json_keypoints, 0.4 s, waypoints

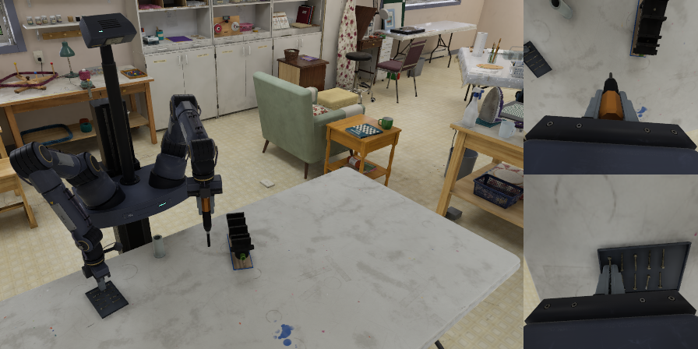R 379 -278 17, -1 0 -100, 99 12 -1, 2. L 586 63 335, 0 1 -100, 43 90 0, 28. Base. Camera 1550 -423 1081, -70 52 -50, 59 81 1
{"right": {"points": [380.2, -278.0, 136.7, 368.3, -279.0, 16.8, 389.8, -276.4, 16.6]}, "left": {"points": [586.6, 61.9, 455.1, 596.4, 84.4, 335.2, 575.7, 41.0, 335.1]}, "base": [0.0, 0.0, 0.000]}

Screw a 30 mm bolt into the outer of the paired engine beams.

{"right": {"points": [404.8, -287.0, 161.2, 399.6, -275.3, 41.5, 419.5, -273.8, 42.4]}, "left": {"points": [586.9, 74.1, 448.2, 590.6, 83.9, 328.2, 582.0, 65.8, 328.1]}, "base": [-0.2, -0.4, 0.000]}
